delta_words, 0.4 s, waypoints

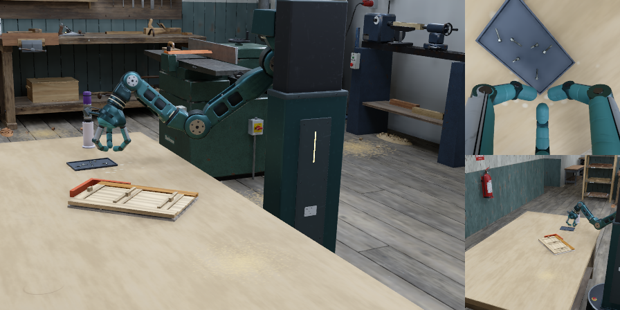R -399 540 2050, -8 99 10, 69 -2 72, 19, tips 0 -18 137, 15 9 137, -15 9 136. Base. Camera 593, 1 26 97, 100 -3 0

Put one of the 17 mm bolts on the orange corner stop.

R right 14 down 4 near 14 tipnear 6 cw 7 tipright 4 open 1t500500500i500500500m500500501 B500500500
